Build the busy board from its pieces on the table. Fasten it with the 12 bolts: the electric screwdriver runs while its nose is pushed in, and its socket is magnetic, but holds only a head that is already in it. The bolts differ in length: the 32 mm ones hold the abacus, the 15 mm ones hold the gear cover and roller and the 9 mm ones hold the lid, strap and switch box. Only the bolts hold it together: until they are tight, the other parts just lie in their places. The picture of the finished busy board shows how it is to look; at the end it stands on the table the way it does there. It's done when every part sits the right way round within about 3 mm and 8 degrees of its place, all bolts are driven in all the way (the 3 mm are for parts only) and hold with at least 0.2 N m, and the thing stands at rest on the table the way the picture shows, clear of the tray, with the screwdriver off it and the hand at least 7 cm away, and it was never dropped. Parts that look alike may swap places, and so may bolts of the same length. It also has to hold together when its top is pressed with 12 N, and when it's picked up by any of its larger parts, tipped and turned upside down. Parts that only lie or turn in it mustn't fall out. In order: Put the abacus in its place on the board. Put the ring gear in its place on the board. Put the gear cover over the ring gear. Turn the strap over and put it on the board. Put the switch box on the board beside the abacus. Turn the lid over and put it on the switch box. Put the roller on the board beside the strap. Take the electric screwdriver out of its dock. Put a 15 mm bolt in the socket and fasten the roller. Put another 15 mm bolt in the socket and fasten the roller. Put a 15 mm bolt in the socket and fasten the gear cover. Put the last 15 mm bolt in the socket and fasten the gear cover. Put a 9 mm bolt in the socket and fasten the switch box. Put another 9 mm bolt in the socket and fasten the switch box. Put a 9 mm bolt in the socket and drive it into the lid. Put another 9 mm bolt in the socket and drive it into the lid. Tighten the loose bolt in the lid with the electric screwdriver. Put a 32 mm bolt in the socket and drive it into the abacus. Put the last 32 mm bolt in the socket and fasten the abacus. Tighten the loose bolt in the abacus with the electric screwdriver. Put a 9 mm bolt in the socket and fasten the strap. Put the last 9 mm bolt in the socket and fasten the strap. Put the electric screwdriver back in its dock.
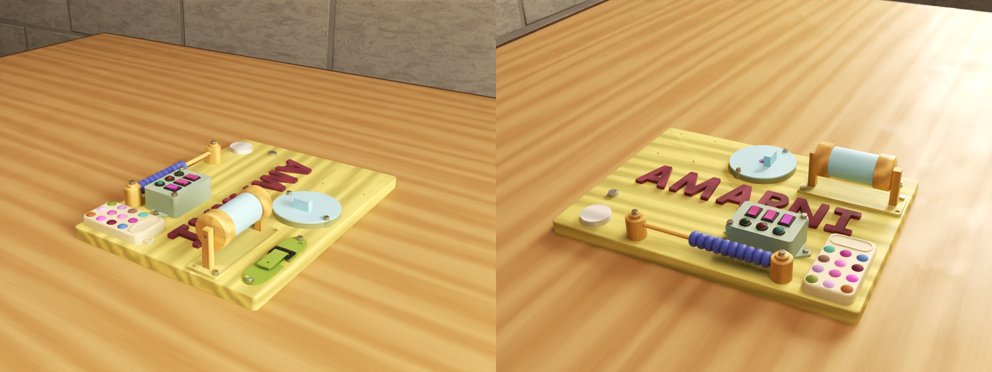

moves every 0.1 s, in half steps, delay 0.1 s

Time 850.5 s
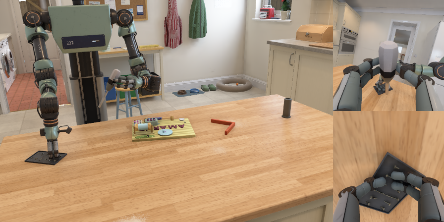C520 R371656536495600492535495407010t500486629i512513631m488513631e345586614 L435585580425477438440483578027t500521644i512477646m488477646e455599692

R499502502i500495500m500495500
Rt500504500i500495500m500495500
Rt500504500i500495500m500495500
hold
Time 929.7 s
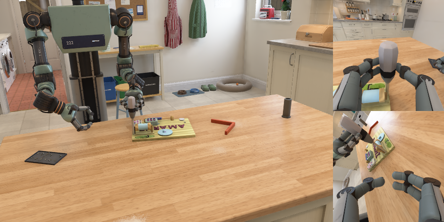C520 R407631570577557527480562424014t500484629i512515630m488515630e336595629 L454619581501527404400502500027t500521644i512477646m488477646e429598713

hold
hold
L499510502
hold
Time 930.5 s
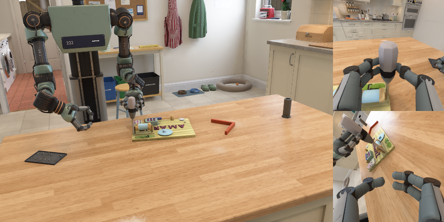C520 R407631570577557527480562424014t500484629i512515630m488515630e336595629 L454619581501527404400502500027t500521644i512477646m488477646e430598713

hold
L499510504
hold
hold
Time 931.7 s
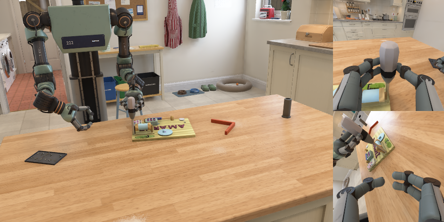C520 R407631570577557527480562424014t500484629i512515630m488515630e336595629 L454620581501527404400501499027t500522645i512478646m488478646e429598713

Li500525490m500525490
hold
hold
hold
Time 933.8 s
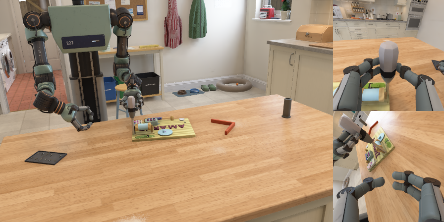C520 R407631569577558527480562424014t500484629i512515630m488515630e336595630 L454618582506528404400502494027t500522644i512477646m488478646e425597713

L498496501500494500500
L498496501498492499500
hold
L499494502500502500500
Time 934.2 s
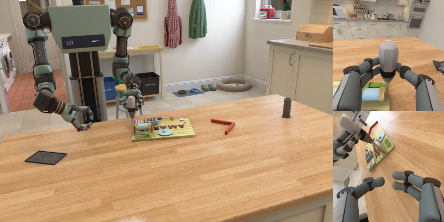C520 R407631569577557527480562424014t500484629i512515630m488515630e336595630 L454618581509528404400502491027t500522644i512477646m488478646e422597713

L501494502500506500500
L502494501498508499500
hold
L499492502500498500500
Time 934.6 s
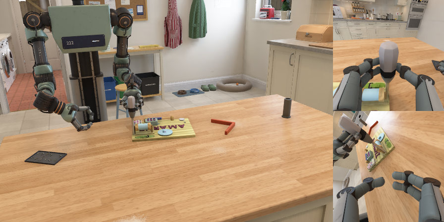C520 R407631569577558527480562424014t500484629i512515630m488515630e336595630 L454618581506528404400502494027t500522644i512477646m488478646e424597713

L497492503500494500500
L497492503500492500500
L497496503
L499494502500502500500
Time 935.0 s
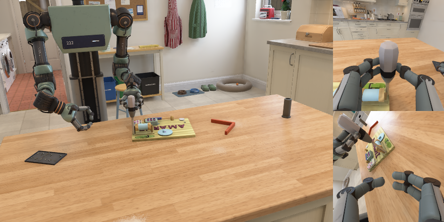C520 R407631569577558527480562424014t500484629i512515630m488515630e336595630 L454618581509528404400501491027t500522644i512477646m488478646e422597713

hold
L501496502498502499500
hold
hold
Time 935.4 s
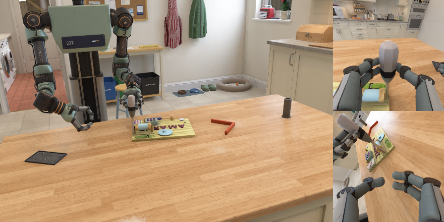C520 R407631569577558527480562424014t500484629i512515630m488515630e336595630 L454617581508527404400501492027t500522644i512477646m488478646e423597713

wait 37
Lt500468483
hold
hold
hold
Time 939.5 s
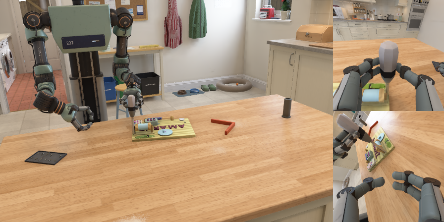C520 R407631569577558527480562424014t500484629i512515630m488515630e336595630 L454617581508527404400502492027t500522644i512477646m488478646e423597713

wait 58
R498498501 L499494502
R487502494495494505500 L499480502
R473506486489486511500 L499462502
R455510476480478520500 L499440502
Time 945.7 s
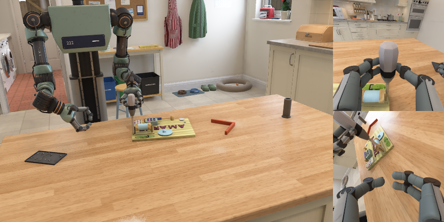C520 R405632568575560528481560422014t500484629i512515630m488515630e336595629 L454615581508527404400502492027t500522644i512477646m488477646e423597713

R438516467472472528500m500499500 L498422499500502500500
R430518461468468533500 L492414500494512507500m500525490
R427520462468466533500 L483422502488524513500
R433518465469468531500 L479442503483532518500
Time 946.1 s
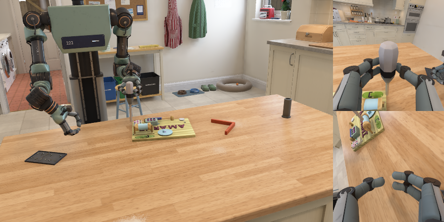C520 R392636560554579528489539409014t500484629i512515630m488514630e335592622 L453599581501525403400498498027t500522644i512477646m488477646e425598712

R437516471471470530500 L475462502480538522500
R443516472474472528500t500501500 L475476502480538522500
R440518468474472528500t500503498i500498499m500498499 L473480501480538522500
R438518467474472528500t500504498i500497499m500497499 L471482499480538522500i500526491
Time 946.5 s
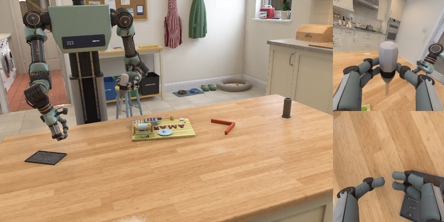C520 R378640553530594519505518402013t500484629i512515630m488514630e335591619 L446591581472509404405484526027t500521644i512477646m488477646e443598713

R431520465469468531500t500500501i500499500m500500501 L468480498479542525500
R428522466467466531500i500501501m500501501 L467478499479542525500t500469484i500526490m500526490
R430522467469468531500i500501501 L469478500479538523500
R435518470471470530500 L475482500483530518500i500527489
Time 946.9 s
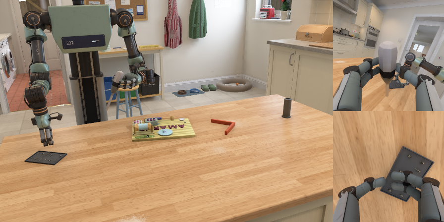C520 R363645545505600501527499404011t500486630i512514630m488513630e335592620 L439586581445488418421475557027t500521644i512476647m488476647e451598707

R450512476477476523500 L485488500491518510500
R463510484483484516500
R481504493491492510500
R494500498
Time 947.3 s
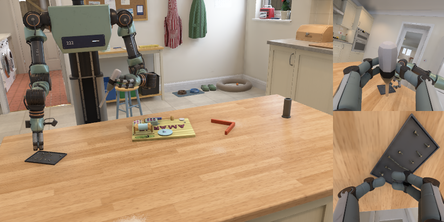C520 R353648540491599486543491410012t500485630i512514631m488514631e333594624 L436584581437479425430474566027t500521644i512476647m488476647e451599700

hold
hold
hold
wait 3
Lt500470485
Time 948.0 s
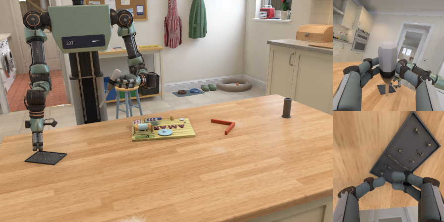C520 R353648540490598486543491410012t500485630i512514631m488514631e333594624 L436585581437480425430474566027t500521644i512476647m488476647e451599700

hold
hold
hold
hold
hold
hold
Lm500527489
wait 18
Lt500471485
Li500528488
hold
hold
hold
Li500527489
hold
hold
hold
hold
Lt500471486
hold
hold
hold
hold
hold
hold
hold
hold
hold
hold
hold
Li500528488
hold
hold
hold
Rt500501500i500499500m500499500
R503508505499504498500
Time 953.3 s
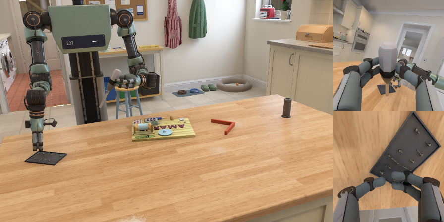C520 R353648540490598486543491410012t500485630i512514631m488514631e333594624 L436585581437480425430474566027t500521644i512477647m488477647e451599700

R507522506499508498500
R507526506
R503522503498504499500
R501516502
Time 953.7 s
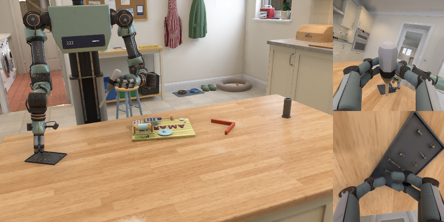C520 R354652540490598486540491409010t500486630i512513630m488513631e334594625 L436585581437480425430474566027t500521644i512477647m488477647e451599700

hold
hold
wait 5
R498500501
R498502501
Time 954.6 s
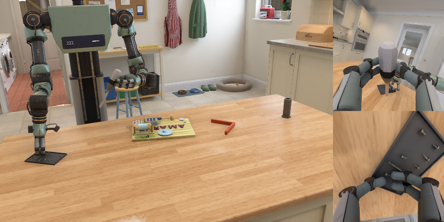C520 R354655540490598485538490408010t500486630i512513630m488513630e334594625 L436585581437480425430474566027t500521644i512477647m488477647e451599700

R499504502
R499504502
R499498502
hold
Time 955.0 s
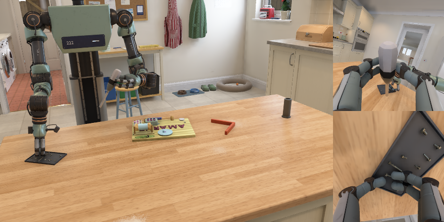C520 R354655540490598485538490408010t500486630i512513630m488513630e334594625 L436585581437479425430474566027t500521644i512477647m488477647e451599700

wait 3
Rt500500499
hold
hold
Rt500502500i500498500m500498500
R499500502t500504500i500495500m500495500
R499502502
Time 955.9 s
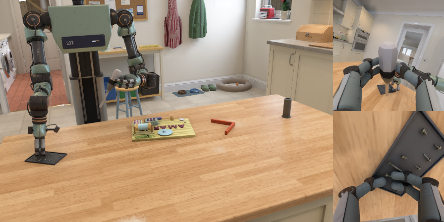C520 R354655540490598485538490408008t500487629i512512630m488512631e334594625 L436585581437480425430474566027t500521644i512477647m488477647e451599700

R499502502t500504500i500495500m500495500
Rt500503501i500495500m500495500
Rt500503501i500495500 Lt500471487
Rt500503501i500497500
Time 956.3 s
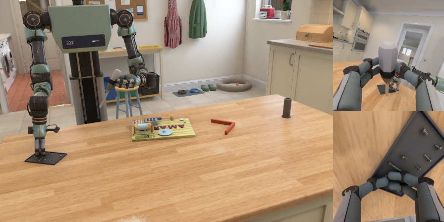C520 R354656540490598485538490408000t500492629i512506630m488506631e334594625 L436585581437480425430474566027t500521644i512477647m488477647e451599700

Rt500501499i500499500m500499499
Rt500503498i500498499m500497498 Lt500470486
Rt500503497i500497498m500496498
R498500501i500497499
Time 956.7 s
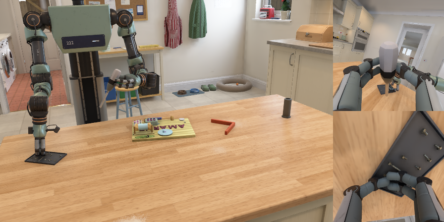C520 R354656540490598485538490408000t500494629i512504630m488504630e334594625 L436585581437479425430474566027t500522644i512477646m488477646e451599700

Rt500502499i500498500m500498500
hold
hold
hold
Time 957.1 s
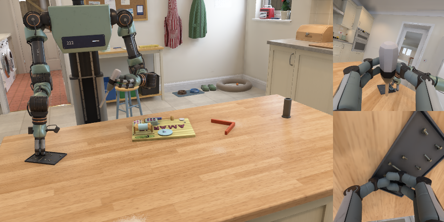C520 R354656540490598485538490408000t500494629i512504630m488503630e334594625 L436585581437479425430474566027t500522644i512477646m488477646e451599700

hold
R499496502
R499490502
R499482502m500498499
R503474503
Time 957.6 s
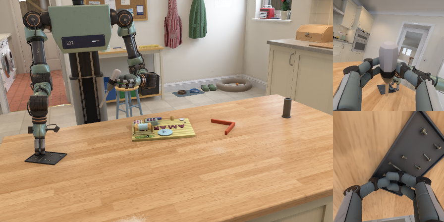C520 R354655540490598485538490408000t500494629i512503630m488503630e334594625 L436585581437480425430474566027t500522644i512477646m488477646e451599700

R512468509505506495500
R525464515511512489500
R546464523520520478500
R562466531527528470500
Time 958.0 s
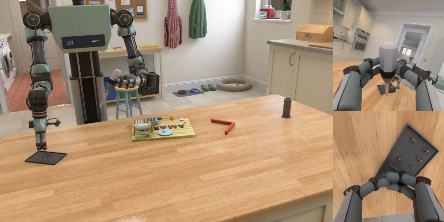C520 R358648543495600491532493405000t500494629i512503630m488503630e335594624 L436585581437479425430474566027t500522644i512477646m488477646e451599700

R571468538532532467500
R576468541534534466500
R576470541532534465500
R574470542533534463500t500503499i500498499
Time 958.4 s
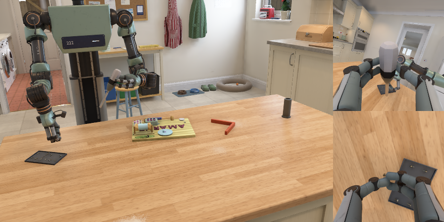C520 R374642551520597513509511401000t500494629i512503630m488503630e336591620 L436585581437480425430474566027t500522644i512477646m488477646e451599700

R572468542533534463500
R570468539532534465500t500503498
R572470540534534466500
R572474540532532465500
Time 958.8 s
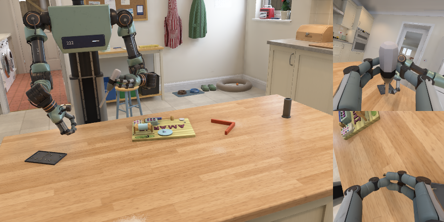C520 R391635559550583526489535407000t500495629i512503630m488503630e336592620 L436585581437480425430474566027t500522644i512477646m488477646e451599700

R568478539530530467500t500502499
R562478539529530468500
R546482531521522477500
R531486523513514483500
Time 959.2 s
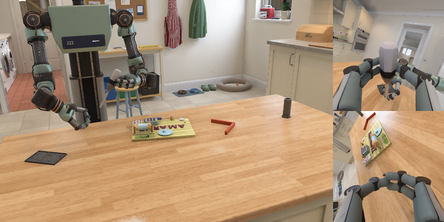C520 R405631568573563528481558421000t500495629i512503630m488503630e337594626 L436585581437480425430474566027t500522644i512477646m488477646e451599700

R515492512506508491500
hold
R498498501501500498500
hold
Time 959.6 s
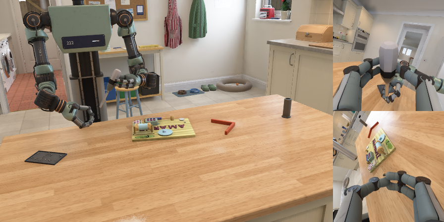C520 R408629569577558527480562424000t500495629i512503630m488503630e337595630 L436585581437480425430474566027t500522644i512477646m488477646e451599700

R498498501500500500500
R499498502
hold
hold
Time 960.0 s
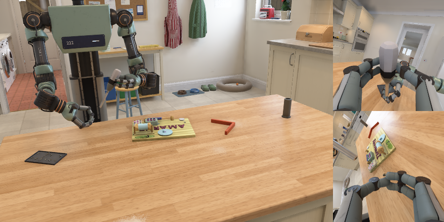C520 R408630569577557527481562424000t500495629i512503630m488503630e337595630 L436585581437479425430474566027t500522644i512477646m488477646e451599700

hold
hold
hold
hold
hold
hold
hold
hold
hold
hold
hold
hold
hold
hold
hold
hold
hold
hold
hold
hold
Lt500470485
hold
hold
hold
hold
hold
hold
hold
Lm500526490
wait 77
L494504500494506498500
L487512501486514496500
L484516498481518495500
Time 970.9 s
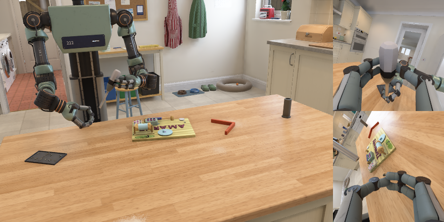C520 R408629570577557527481562424000t500495629i512503630m488503630e337595630 L435586581434478428432477569027t500522644i512477646m488477646e451599699

L482520497479520492500
L480520499479522492500
L480520499479522492500
L482518497485516496500
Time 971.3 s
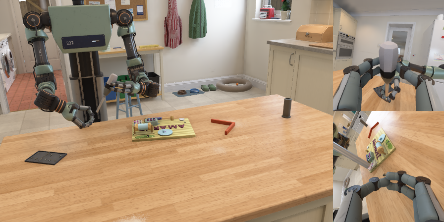C520 R408630569577557527481562424000t500495629i512503630m488503630e337595630 L431590580423471443443491582027t500522644i512477646m488477646e451599689

L484518498492508498500
L490510499
L496502501499502498500
hold
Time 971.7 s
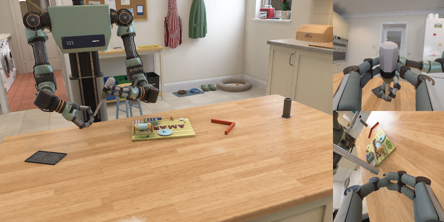C520 R408630569577557527481562424000t500495629i512503630m488503630e337595630 L429594580420469449447497585027t500522644i512477646m488477646e450599683

L499498502500500500500
hold
hold
hold
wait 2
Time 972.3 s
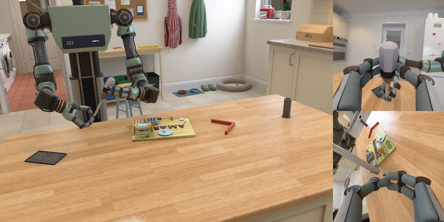C520 R408630569577557527481562424000t500495629i512503630m488503630e337595630 L429594580419470449448497585027t500522644i512477646m488477646e450599683

hold
hold
hold
hold
hold
hold
hold
hold
hold
hold
Li500527489
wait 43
Lt500469485i500526490
L499498502
L499500504
R498496501 L499500504
L499502502
L499502502
L498500501
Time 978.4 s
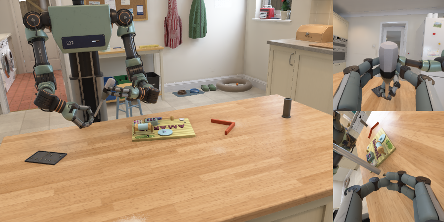C520 R408629569577557527481562424000t500495629i512503630m488503630e337595630 L429595580419470449448497585027t500522644i512477646m488477646e450599683

L498500501
R499498502 L496500501
L496500501
L496502501
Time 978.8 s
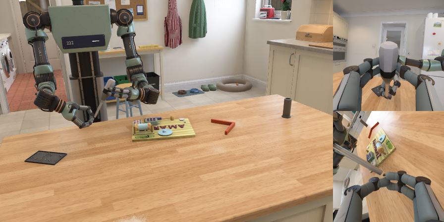C520 R408629569577557527481562424000t500495629i512503630m488503630e337595630 L429596580419470449448497585027t500522644i512477646m488477646e450599682

hold
L496500501
L496500501
L498500501
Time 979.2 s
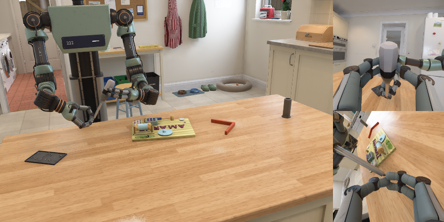C520 R408629569577557527481562424000t500495629i512503630m488503630e337595630 L428597580419470449448497585027t500522644i512477646m488477646e449599682

L498500501
L498500501
L496500501
hold
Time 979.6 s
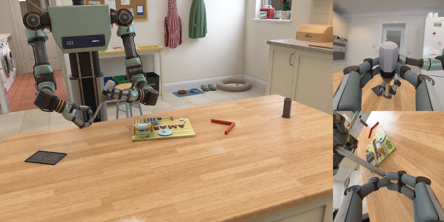C520 R408629569577557527481562424000t500495629i512503630m488503630e337595630 L428597579419470449448497585027t500522644i512477646m488477646e449599682

hold
hold
L501494502
L503492505
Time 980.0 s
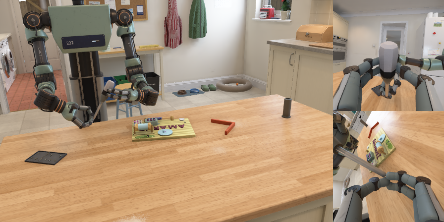C520 R408629569577557527481562424000t500495629i512503630m488503630e337595630 L428598579419470449448497585027t500522644i512477646m488477646e449599682

L503490505
L501490502
R498500501
L499494502
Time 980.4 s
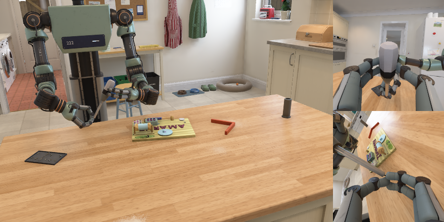C520 R408629569577557527481562424000t500494629i512503630m488503630e337595630 L428597580419470449448497585027t500522644i512477646m488477646e449599682

hold
hold
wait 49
R499500502
Rt500500499i500501499m500501499 L501494502
